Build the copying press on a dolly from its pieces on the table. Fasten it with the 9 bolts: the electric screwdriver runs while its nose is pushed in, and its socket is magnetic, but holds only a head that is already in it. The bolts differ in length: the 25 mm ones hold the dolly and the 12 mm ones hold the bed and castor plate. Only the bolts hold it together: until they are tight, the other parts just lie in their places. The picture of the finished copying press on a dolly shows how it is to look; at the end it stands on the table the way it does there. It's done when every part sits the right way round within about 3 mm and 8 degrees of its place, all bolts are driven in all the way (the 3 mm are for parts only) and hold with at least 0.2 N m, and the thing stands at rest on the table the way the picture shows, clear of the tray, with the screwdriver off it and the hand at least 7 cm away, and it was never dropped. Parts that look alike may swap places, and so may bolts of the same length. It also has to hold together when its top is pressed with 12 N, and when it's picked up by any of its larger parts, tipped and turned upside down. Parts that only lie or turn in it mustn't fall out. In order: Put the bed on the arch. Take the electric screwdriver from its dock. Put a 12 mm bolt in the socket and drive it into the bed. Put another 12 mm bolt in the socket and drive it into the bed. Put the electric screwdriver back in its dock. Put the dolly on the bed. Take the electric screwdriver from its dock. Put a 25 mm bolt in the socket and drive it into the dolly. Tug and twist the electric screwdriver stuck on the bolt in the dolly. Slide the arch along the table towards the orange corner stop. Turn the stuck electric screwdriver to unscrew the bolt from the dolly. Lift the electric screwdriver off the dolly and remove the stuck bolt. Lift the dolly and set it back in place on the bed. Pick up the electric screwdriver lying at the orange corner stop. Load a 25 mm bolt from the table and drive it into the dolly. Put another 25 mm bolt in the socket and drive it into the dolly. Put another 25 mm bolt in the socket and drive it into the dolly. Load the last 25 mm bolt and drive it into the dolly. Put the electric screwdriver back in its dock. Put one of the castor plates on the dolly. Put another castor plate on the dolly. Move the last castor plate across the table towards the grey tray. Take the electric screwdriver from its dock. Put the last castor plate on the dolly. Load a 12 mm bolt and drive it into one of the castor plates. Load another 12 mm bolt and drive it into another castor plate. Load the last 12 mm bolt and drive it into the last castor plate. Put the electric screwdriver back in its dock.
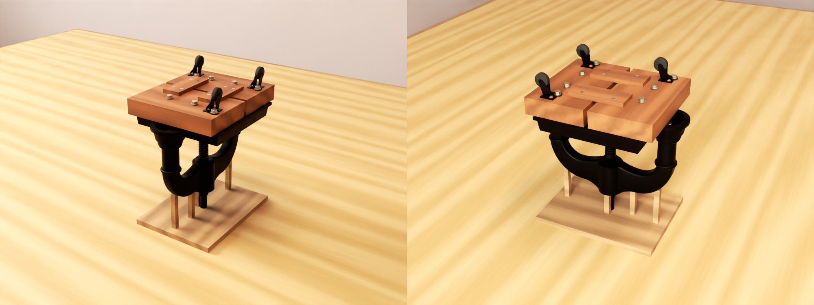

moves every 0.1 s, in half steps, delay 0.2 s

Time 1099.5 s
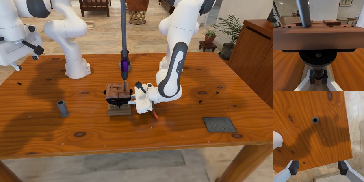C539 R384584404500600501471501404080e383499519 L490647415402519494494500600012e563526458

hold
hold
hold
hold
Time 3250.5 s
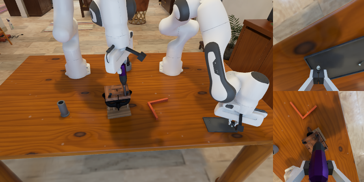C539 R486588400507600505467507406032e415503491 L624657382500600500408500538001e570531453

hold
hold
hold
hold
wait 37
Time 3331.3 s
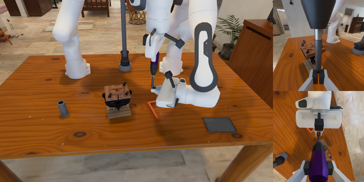C539 R521576404501600500466500406032e440515493 L521617405407508536536500593002e568521462

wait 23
L500500500500500500514
R500498500 L500500500500500500513
R500496500
hold
hold
hold
hold
R500496500 L504502499
R499492501 L508502497e494504497
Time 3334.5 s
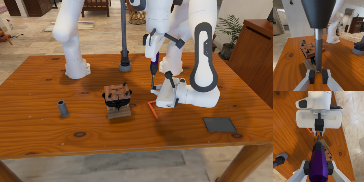C539 R521576404501600500466501406032e440515493 L521617405407508536536500593015e568521462

R494484500 L517504494
R486474497 L523504491
R472468495 L535504487
R458464495501500499500e460474497 L544500484
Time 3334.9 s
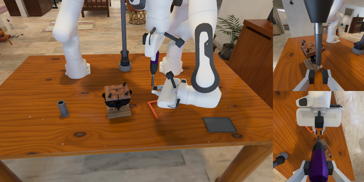C539 R521574405501600500466501406032e439514493 L523617404407509536536500593015e568522461

R441468492 L552498481
R429474489503500497500 L555494478
R419484488 L554488477
R412490486501500499500 L551482477
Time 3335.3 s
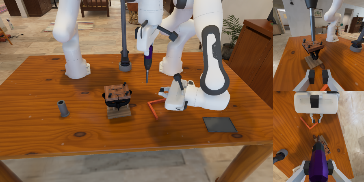C539 R510567403502600501466501406032e428507493 L533618400407509536536500593015e572525458

R411496485501500499500 L545482483
R409504484503500497500 L538488487
R411514485 L525494491
R412520486 L514496494
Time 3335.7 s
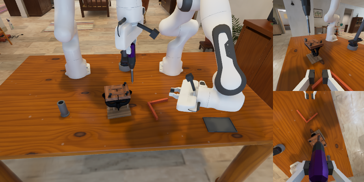C539 R491566400504600502467503406032e412502492 L544614396407509536536500593015e576526457

R421528489501500499500 L504498499
R431534491e443496492
R445538493503500497500 L500500500
R458536495
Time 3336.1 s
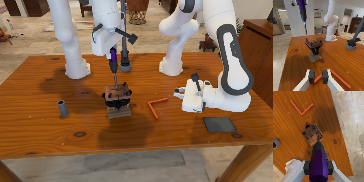C539 R475570397505600502467504406032e399500490 L547613395407509536536500593015e577527457

R472530495 L500500500
R487522499
R497516500
R499512499
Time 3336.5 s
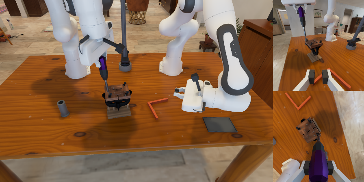C539 R465579396507600504467506406032e394500489 L547613395407508536536500593015e577527457

R500510500
R500510500
R500510500
R500508500
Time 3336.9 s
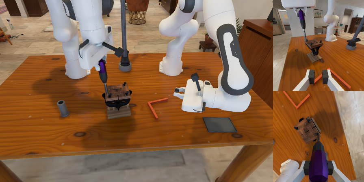C539 R465582396507600504467506406032e395500489 L547613395407508536536500593015e577527457

R500506500
R500504500
R500502500
R501504499
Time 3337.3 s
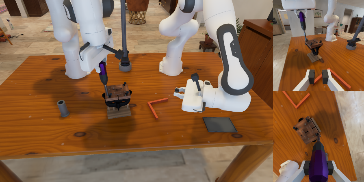C539 R465584396507600504467506406032e396500489 L547613395407508536536500593015e577527457

hold
R500502500
hold
hold
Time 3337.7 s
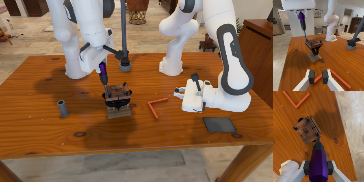C539 R465584396506600504467506406032e397500489 L547613395407508536536500593015e577527457

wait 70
R500500500
R500494500
R500492500
R501494499
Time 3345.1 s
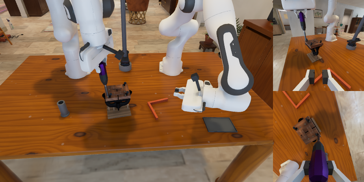C539 R465584396506600504467506406032e396500489 L547613395407508536536500593015e577527457

R501500499
R500502500
R500504500
hold
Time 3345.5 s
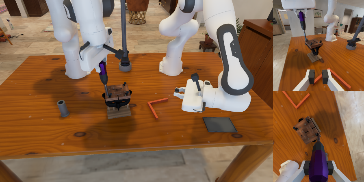C539 R465583396506600504467506406032e396500489 L547613395407508536536500593015e577527457

R501502501
hold
hold
hold
hold
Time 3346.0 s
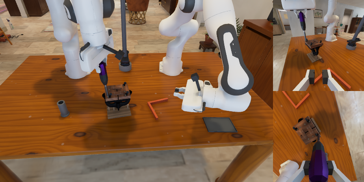C539 R465584396506600504467505406032e396500489 L547613395407508536536500593015e577527457

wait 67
R500502500
R500496500
R501492501
hold
hold
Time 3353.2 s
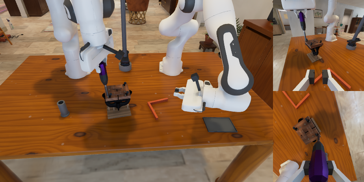C539 R465584396506600504467506406032e396500489 L547613395407508536536500593015e577527457

R500502500
R500504500
R500506500
R500504500
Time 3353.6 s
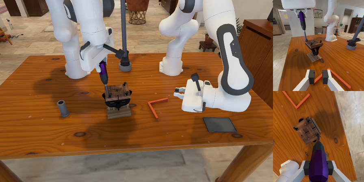C539 R466583396507600504467506406032e396500489 L547613395407508536536500593015e577527457

hold
hold
hold
hold
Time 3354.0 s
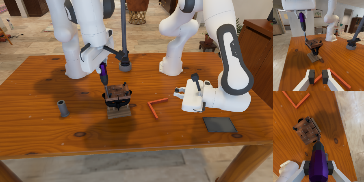C539 R466585396507600504467506406032e396500489 L547613395407508536536500593015e577527457

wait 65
R500500500
R500502500
R500504500
R499504499
R499502499
hold
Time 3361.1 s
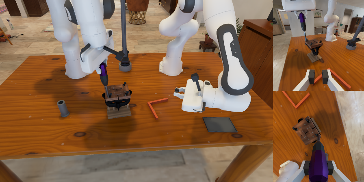C539 R466585396507600504467506406032e397500489 L547613395407508536536500593015e577527457

hold
R501500499
hold
R501498501
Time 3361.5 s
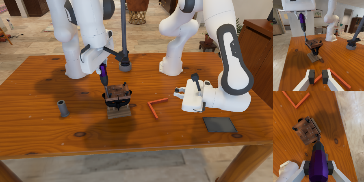C539 R465586396507600504467506406032e397500489 L547613395407508536536500593015e577527457

hold
R499498501
hold
hold
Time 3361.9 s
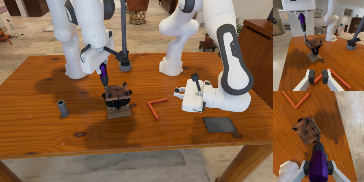C539 R466586396506600503467505406032e397500489 L547613395407508536536500593015e577527457

R500500500
R500502500
R500506500
R500508500
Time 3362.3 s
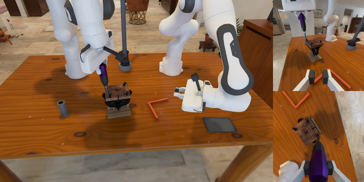C539 R465586396507600504467506406032e397500489 L547613395407508536536500593015e577527457

R500510500
hold
hold
hold
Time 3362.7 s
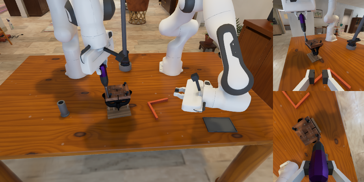C539 R465586396507600504467506406032e398500489 L547613395407508536536500593015e577527457

hold
hold
hold
hold
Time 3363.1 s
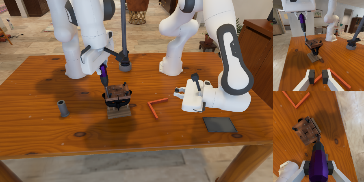C539 R466586396507600504467506406032e398500489 L547613395407508536536500593015e577527457

R500504500
R500500500
R499498501
hold
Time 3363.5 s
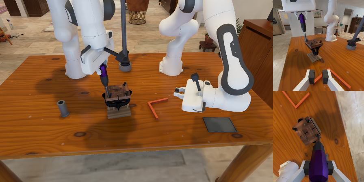C539 R466586396507600504467506406032e398500489 L547613395407508536536500593015e577527457

hold
hold
hold
hold
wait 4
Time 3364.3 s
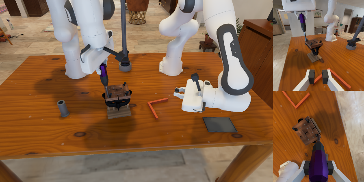C539 R465586396507600504467506406032e397500489 L547613395407508536536500593015e577527457

hold
hold
hold
hold
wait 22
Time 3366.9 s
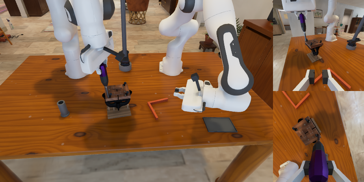C539 R465586396507600504467506406032e397500489 L547613395407508536536500593015e577527457

hold
hold
hold
hold
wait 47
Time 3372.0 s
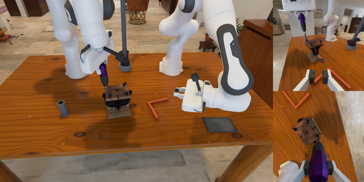C539 R465586396507600504467506406032e397500489 L547613395407508536536500593015e577527457

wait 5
R500502500
R500508500
R500510500
R500508500
R500508500
hold
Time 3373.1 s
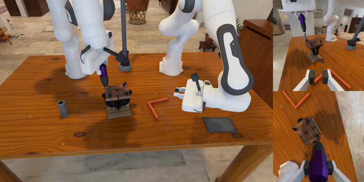C539 R465587396507600504467506406032e398500489 L547613395407508536536500593015e577527457

hold
hold
R500508500
hold
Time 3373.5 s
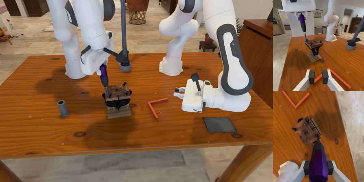C539 R466587396507600504467506406032e398500489 L547613395407508536536500593015e577527457

hold
hold
hold
R499508501
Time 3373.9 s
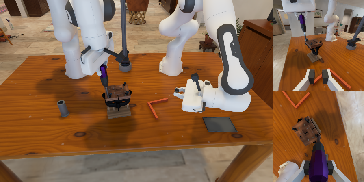C539 R466587396507600504467506406032e398500489 L547613395407508536536500593015e577527457

hold
R500506500
hold
hold
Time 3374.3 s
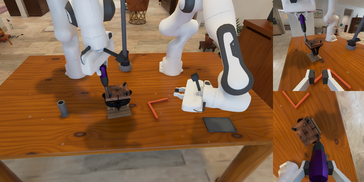C539 R465587396507600504467506406032e398500489 L547613395407508536536500593015e577527457

R500506500
hold
R500506500
hold
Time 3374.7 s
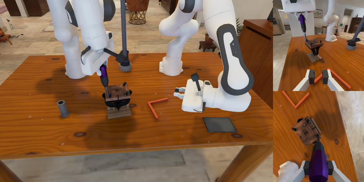C539 R466587396507600504467506406032e399500489 L547613395407508536536500593015e577527457

hold
hold
hold
hold
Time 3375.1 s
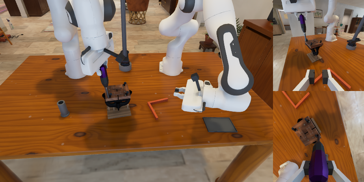C539 R466587396507600504467506406032e399500489 L547613395407508536536500593015e577527457

hold
hold
hold
hold
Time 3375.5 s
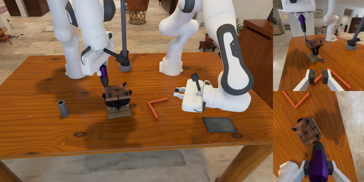C539 R466587396507600504467506406032e399500489 L547613395407508536536500593015e577527457

hold
hold
hold
hold
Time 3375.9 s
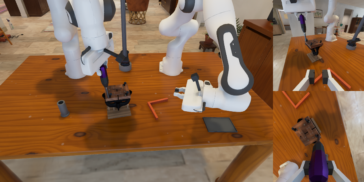C539 R466587396507600504467506406032e399500489 L547613395407508536536500593015e577527457

hold
hold
hold
hold
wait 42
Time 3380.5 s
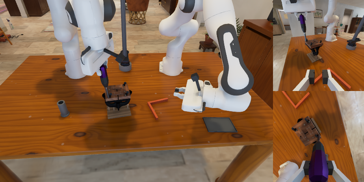C539 R466587396507600504467506406032e399500489 L547613395407508536536500593015e577527457

hold
hold
hold
hold
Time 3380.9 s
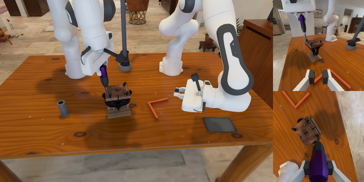C539 R466587396507600504467506406032e399500489 L547613395407508536536500593015e577527457

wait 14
R499504501
R499500501
R497494500
R499490499
R499486499
R499482499e499500504
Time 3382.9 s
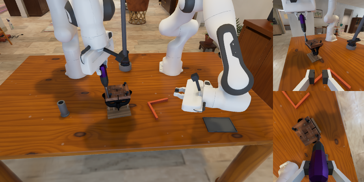C539 R465587396507600504467506406032e397500489 L547613395407508536536500593015e577527457

R499486499
hold
hold
hold
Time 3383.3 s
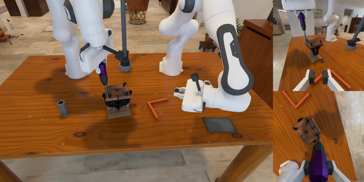C539 R465585396506600504467506406032e397500489 L547613395407508536536500593015e577527457

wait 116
R500496500
R500490500
R494480500
R483470500
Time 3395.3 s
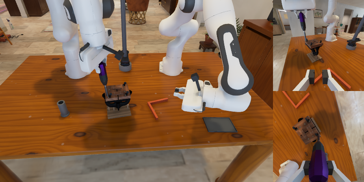C539 R465584396506600504467506406032e397500489 L547613395407508536536500593015e577527457

R467464502
R448464505499500501500
R429470506
R412484509e414510516
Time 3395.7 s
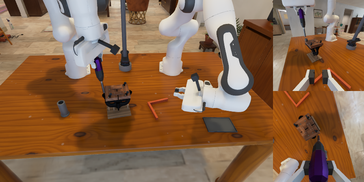C539 R460578396506600503467505406032e389500489 L547613395407508536536500593015e577527457

R402496513500500503500
R398508515
R398516515500500503500e428518533
R400522513500502503500
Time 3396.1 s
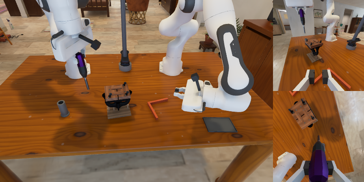C539 R438576399505600501467503406032e365503494 L547613395407508536536500593015e577527457

R405528513
R408536513500500503500e455518537
R415544512499500504500
R425550510
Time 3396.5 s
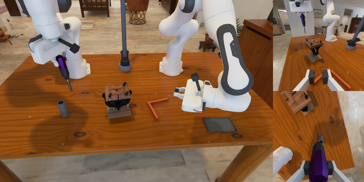C539 R419581401504600501466502406032e355506500 L547613395407508536536500593015e577527457

R442552507499500501500
R460548506e497502509
R476538504
R489526503
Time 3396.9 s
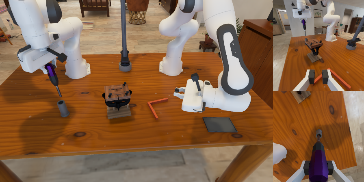C539 R405592403502600500467501406032e349510505 L547613395407508536536500593015e577527457

R494514500
R500504500
hold
hold
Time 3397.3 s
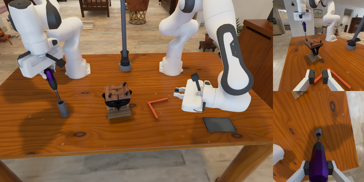C539 R402598404502600500466500406032e350509505 L547613395407508536536500593015e577527457

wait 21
R500502500
R500508500
R500520500
R501532501499500501500
